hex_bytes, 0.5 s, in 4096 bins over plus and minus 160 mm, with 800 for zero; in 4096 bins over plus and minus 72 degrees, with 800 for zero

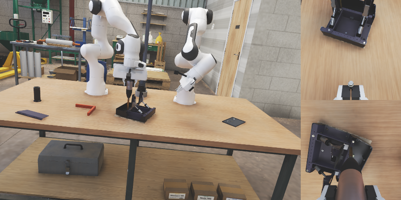R -91 317 1292, 0 100 -1, -100 0 3, 37. L 209 332 1328, -64 77 2, 3 0 100, 2. Camera 527, 3 30 95, 99 -10 0

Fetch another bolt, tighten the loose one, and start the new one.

800802719800800800A90800800800800800800FFF
